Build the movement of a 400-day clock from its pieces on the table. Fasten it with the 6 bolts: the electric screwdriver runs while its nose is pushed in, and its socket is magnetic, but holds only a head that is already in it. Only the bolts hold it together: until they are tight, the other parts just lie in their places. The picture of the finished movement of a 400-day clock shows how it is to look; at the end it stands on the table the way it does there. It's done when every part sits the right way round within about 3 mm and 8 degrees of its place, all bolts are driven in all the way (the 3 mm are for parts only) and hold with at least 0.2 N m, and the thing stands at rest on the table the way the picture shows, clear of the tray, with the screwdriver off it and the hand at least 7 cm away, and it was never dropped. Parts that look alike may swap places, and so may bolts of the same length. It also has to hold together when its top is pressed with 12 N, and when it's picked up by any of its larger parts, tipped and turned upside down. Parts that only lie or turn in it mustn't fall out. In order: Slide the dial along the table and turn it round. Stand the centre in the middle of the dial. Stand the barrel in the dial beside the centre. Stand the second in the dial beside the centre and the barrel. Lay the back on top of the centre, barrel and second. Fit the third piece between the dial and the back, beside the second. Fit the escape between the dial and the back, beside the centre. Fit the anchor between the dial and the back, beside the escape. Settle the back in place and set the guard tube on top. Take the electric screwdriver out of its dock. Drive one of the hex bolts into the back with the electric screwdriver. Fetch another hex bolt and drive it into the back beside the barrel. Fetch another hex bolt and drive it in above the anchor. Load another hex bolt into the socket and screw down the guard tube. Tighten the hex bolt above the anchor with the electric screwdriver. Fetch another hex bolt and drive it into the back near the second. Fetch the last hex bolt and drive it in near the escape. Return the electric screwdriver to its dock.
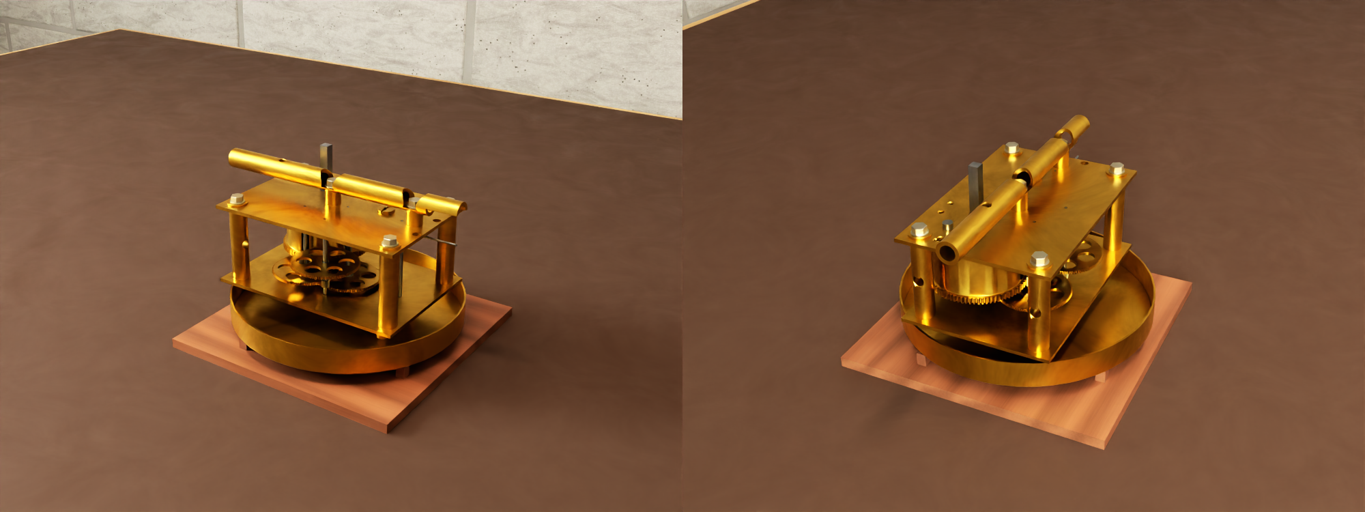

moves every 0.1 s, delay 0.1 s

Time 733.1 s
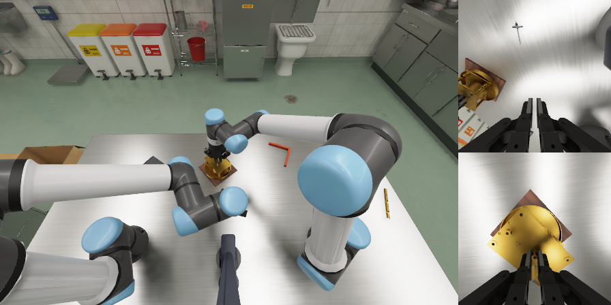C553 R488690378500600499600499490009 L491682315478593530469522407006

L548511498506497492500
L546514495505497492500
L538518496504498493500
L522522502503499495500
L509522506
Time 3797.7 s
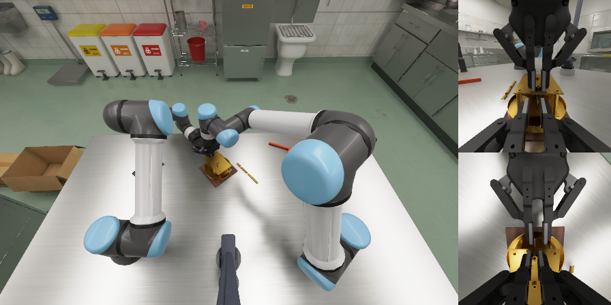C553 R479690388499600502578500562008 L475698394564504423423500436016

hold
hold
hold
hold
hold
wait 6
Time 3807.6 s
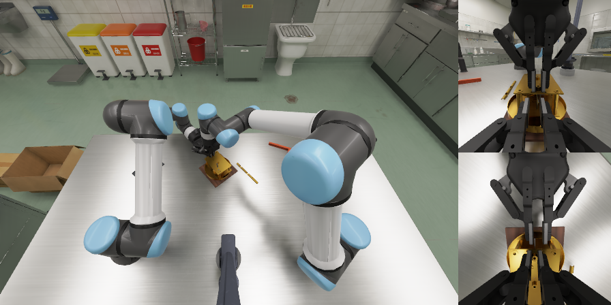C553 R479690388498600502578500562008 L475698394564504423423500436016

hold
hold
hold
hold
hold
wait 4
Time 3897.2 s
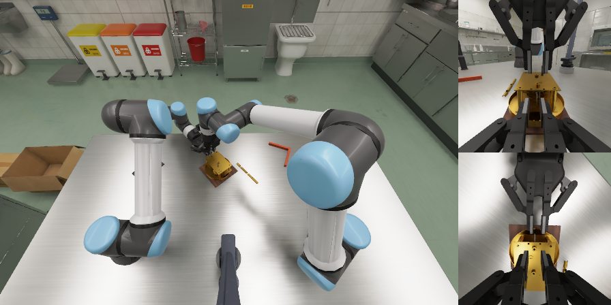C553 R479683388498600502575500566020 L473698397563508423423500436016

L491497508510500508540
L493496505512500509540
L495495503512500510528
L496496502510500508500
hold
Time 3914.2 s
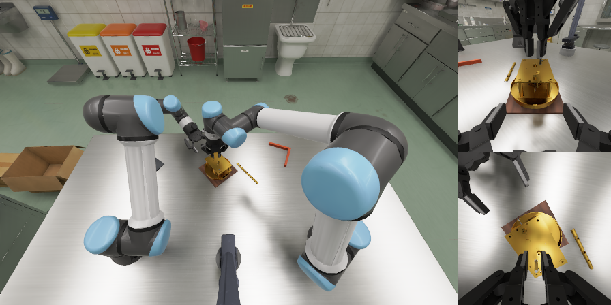C553 R486682379500600501599500512020 L469695400560535428423500436085

R507499492499517500500
R506499494499513499500
hold
hold
hold
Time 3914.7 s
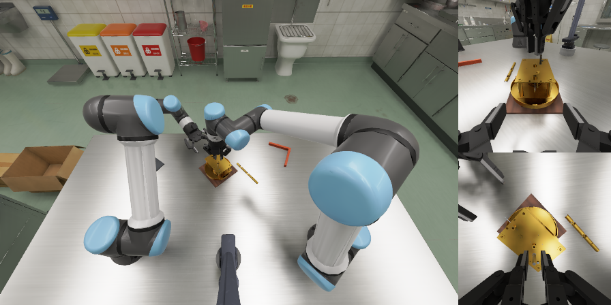C553 R488681376500600501600500491020 L469695400560535428423500436085

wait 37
R499503500
R499509499
R499514499499500500500
R499514500
R500512501
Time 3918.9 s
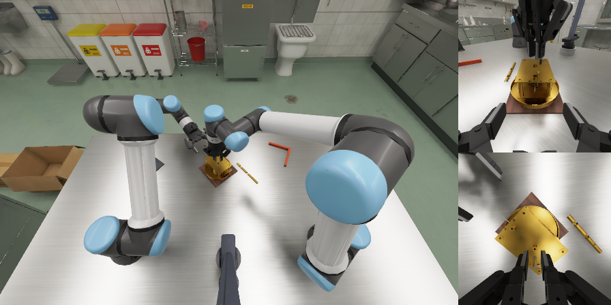C553 R488685376501600500600499491020 L469695400560535428423500436085

R501510500
R500507500
R499504500
R500503500
hold
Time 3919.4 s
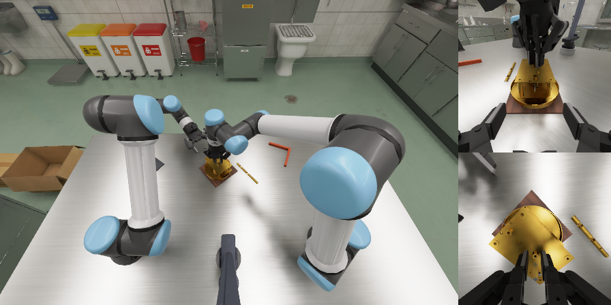C553 R488690376501600500600499491020 L469695400560535428423500436085

hold
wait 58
R501501500500500499500
hold
hold
hold
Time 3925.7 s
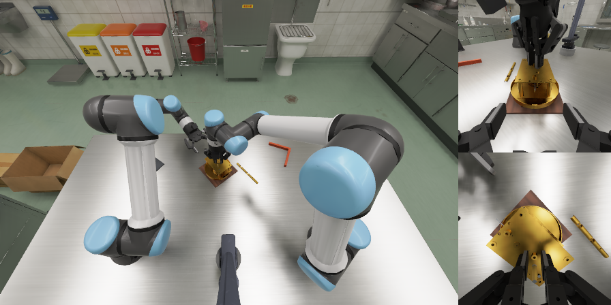C553 R488690376501600500600499491020 L469695400560535428423500436085

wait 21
R500500500500500500480
hold
hold
hold
hold
hold
hold
hold
hold
hold
hold
hold
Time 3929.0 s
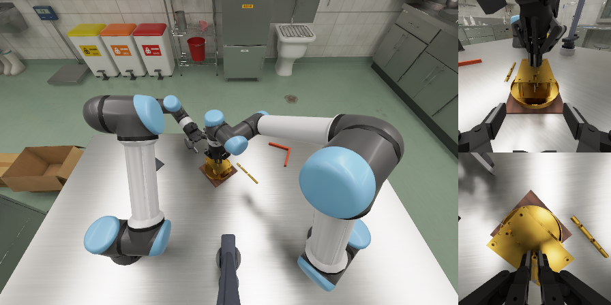C553 R488690376501600500600499491009 L469695400560535428423500436085

hold
hold
hold
hold
hold
hold
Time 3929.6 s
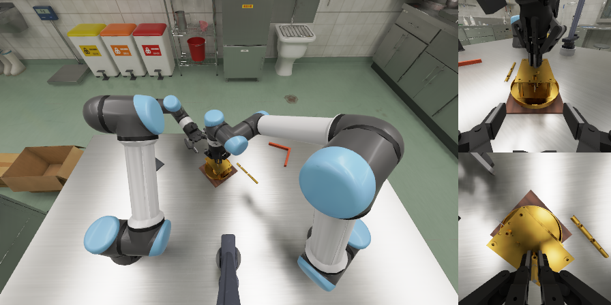C553 R488690376501600500600499491009 L469695400560535428423500436085

hold
hold
hold
hold
hold
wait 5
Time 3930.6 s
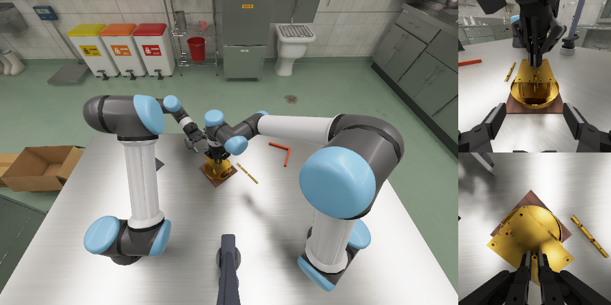C553 R488690376501600500600499491009 L469695400560535428423500436085

hold
hold
hold
hold
hold
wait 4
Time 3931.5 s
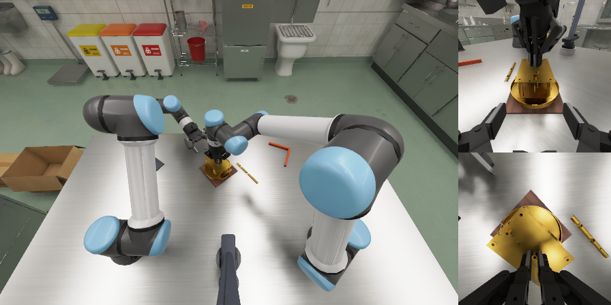C553 R488690376501600500600499491009 L469695400560535428423500436085

hold
hold
hold
hold
hold
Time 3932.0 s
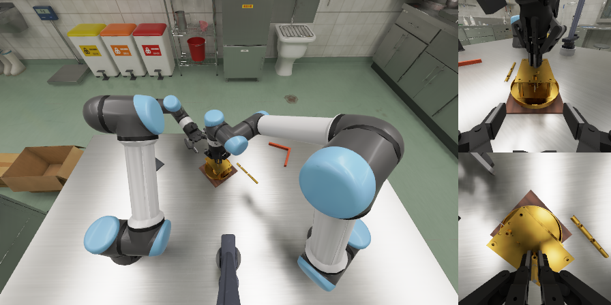C553 R488690376501600500600499491009 L469695400560535428423500436085

hold
hold
hold
hold
hold
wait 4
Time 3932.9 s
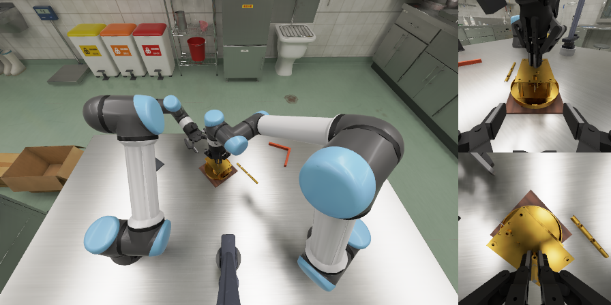C553 R488690376501600500600499491009 L469695400560535428423500436085

hold
hold
hold
hold
hold
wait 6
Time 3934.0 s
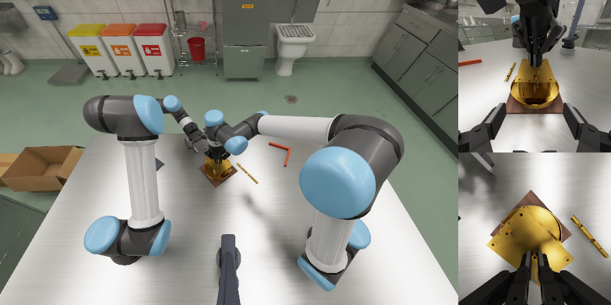C553 R488690376501600500600499491009 L469695400560535428423500436085

hold
hold
hold
hold
hold
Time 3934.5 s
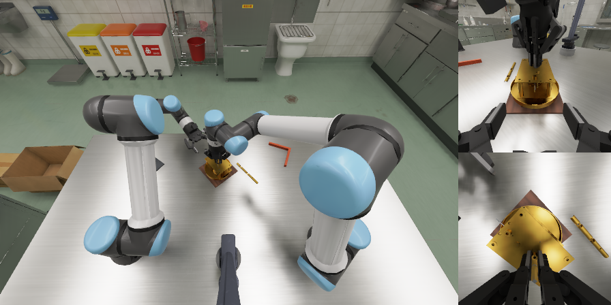C553 R488690376501600500600499491009 L469695400560535428423500436085

hold
hold
hold
hold
hold
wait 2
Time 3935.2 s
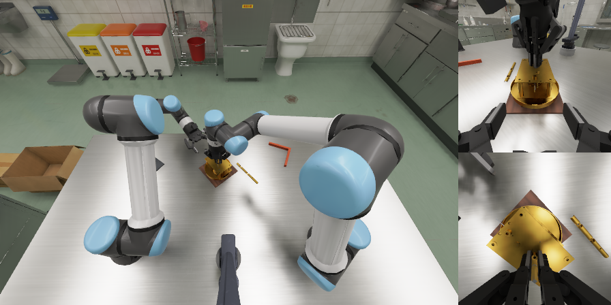C553 R488690376501600500600499491009 L469695400560535428423500436085

hold
hold
hold
hold
hold
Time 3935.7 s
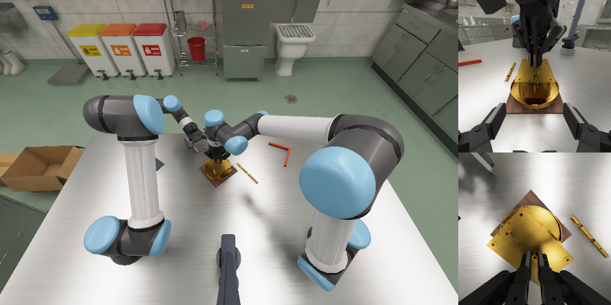C553 R488690376501600500600499491009 L469695400560535428423500436085

hold
hold
hold
hold
hold
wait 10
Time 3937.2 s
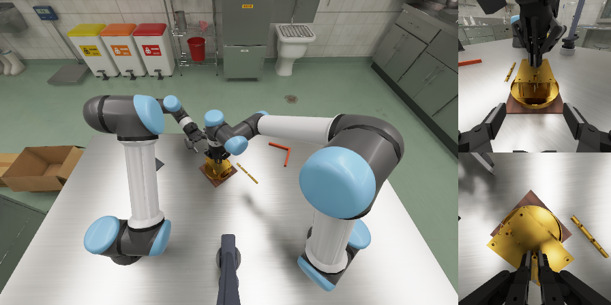C553 R488690376501600500600499491009 L469695400560535428423500436085

hold
hold
hold
hold
hold
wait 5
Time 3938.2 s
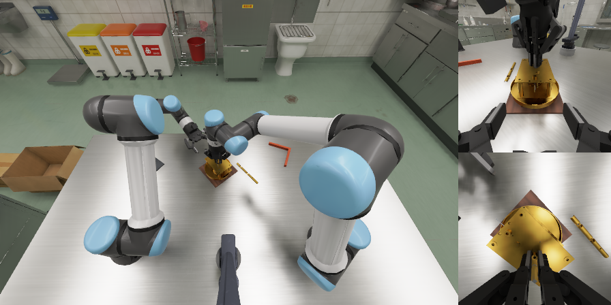C553 R488690376501600500600499491009 L469695400560535428423500436085

hold
hold
hold
hold
hold
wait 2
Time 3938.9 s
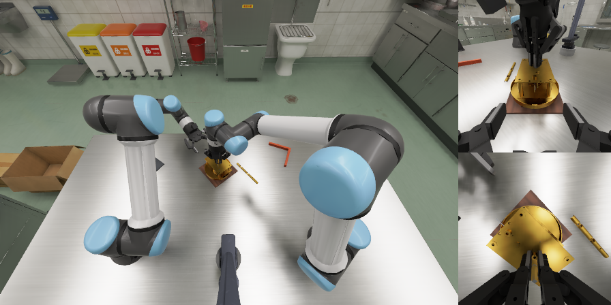C553 R488690376501600500600499491009 L469695400560535428423500436085

hold
hold
hold
hold
hold
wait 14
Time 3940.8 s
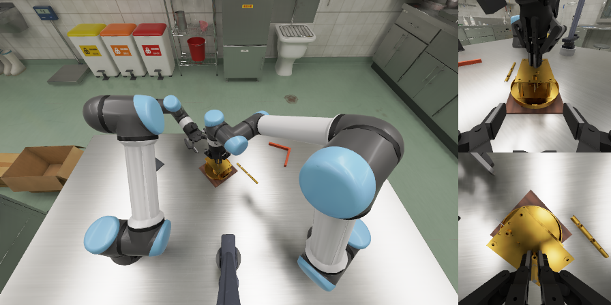C553 R488690376501600500600499491009 L469695400560535428423500436085

hold
hold
hold
hold
hold
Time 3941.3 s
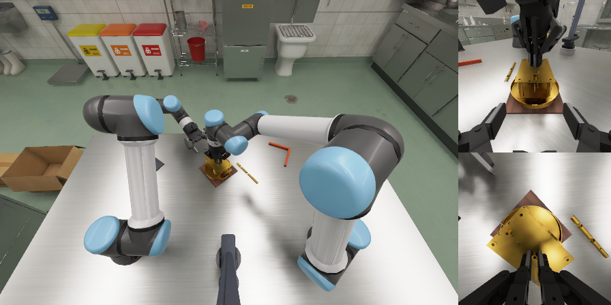C553 R488690376501600500600499491009 L469695400560535428423500436085

hold
hold
hold
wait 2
R499500501
hold
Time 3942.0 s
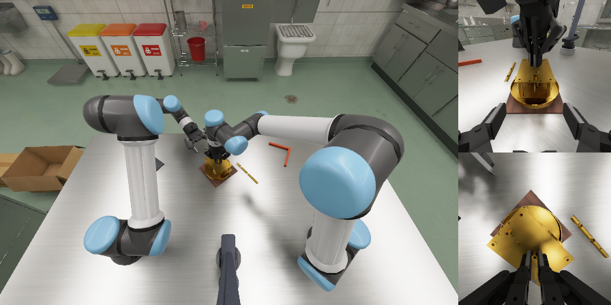C553 R488690376501600500600499491009 L469695400560535428423500436085

hold
hold
hold
hold
hold
hold
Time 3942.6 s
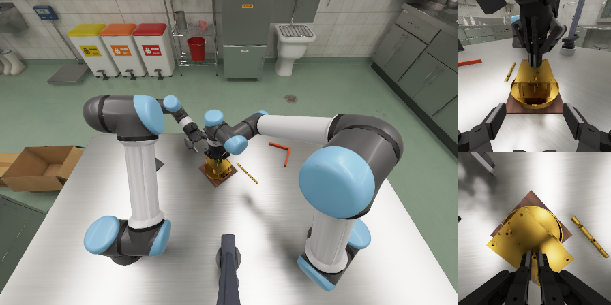C553 R488690377501600500600499491009 L469695400560535428423500436085

hold
hold
hold
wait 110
R501500500
hold
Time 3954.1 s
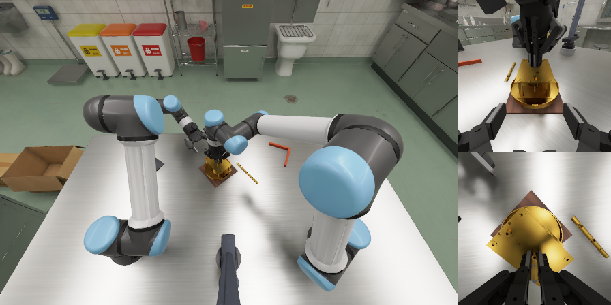C553 R488690377501600500600499491009 L469695400560535428423500436085

hold
hold
hold
hold
hold
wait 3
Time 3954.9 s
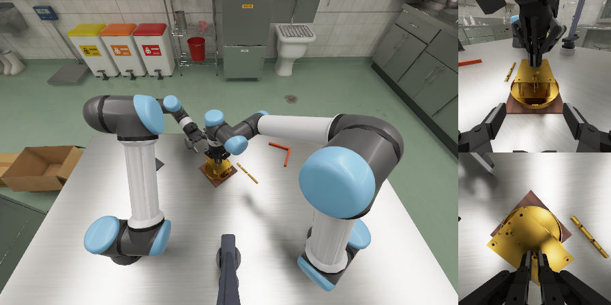C553 R488690377501600500600499491009 L469695400560535428423500436085

hold
hold
hold
hold
hold
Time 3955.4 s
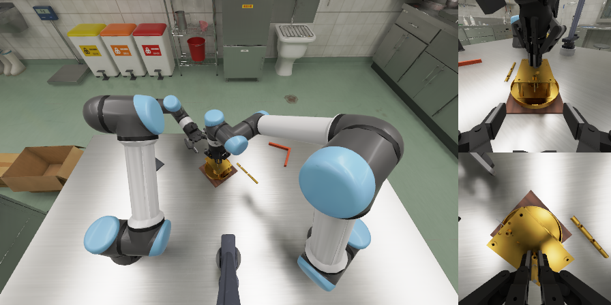C553 R488690377501600500600499491009 L469695400560535428423500436085

hold
hold
hold
hold
hold
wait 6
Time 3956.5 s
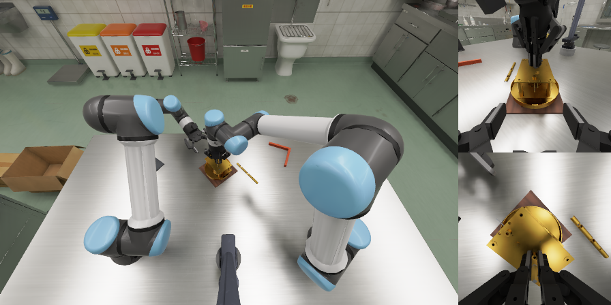C553 R488690377501600500600499491009 L469695400560535428423500436085

hold
hold
hold
hold
hold
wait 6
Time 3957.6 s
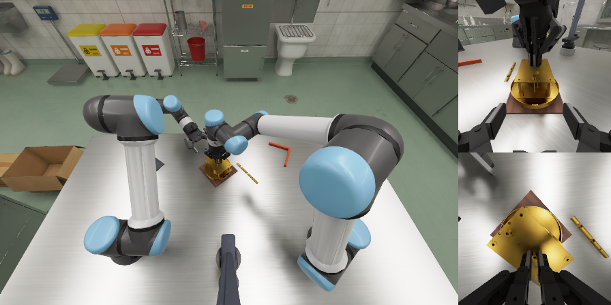C553 R488690377501600500600499491009 L469695400560535428423500436085

hold
hold
hold
hold
hold
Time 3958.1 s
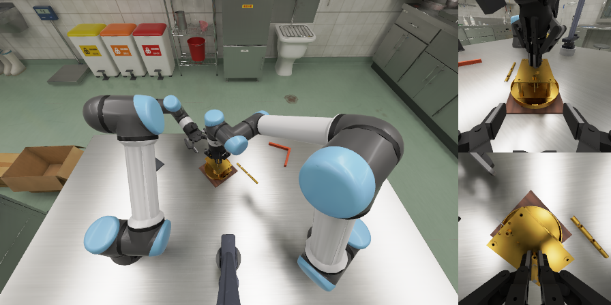C553 R488690377501600500600499491009 L469695400560535428423500436085

hold
hold
hold
hold
hold
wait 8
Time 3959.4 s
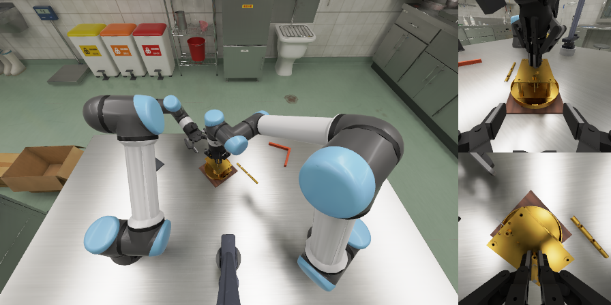C553 R488690377501600500600499491009 L469695400560535428423500436085

hold
hold
hold
hold
hold
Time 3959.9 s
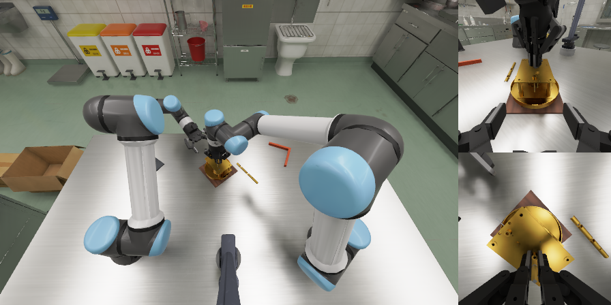C553 R488690377501600500600499491009 L469695400560535428423500436085

hold
hold
hold
hold
hold
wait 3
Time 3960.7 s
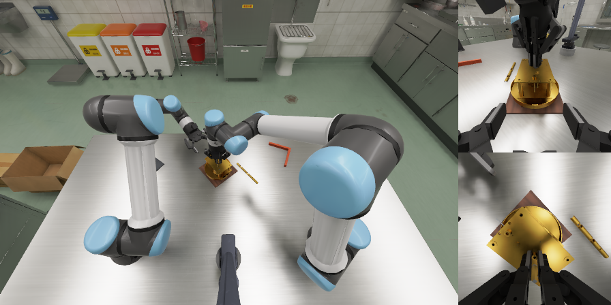C553 R488690377501600500600499491009 L469695400560535428423500436085

hold
hold
hold
hold
hold
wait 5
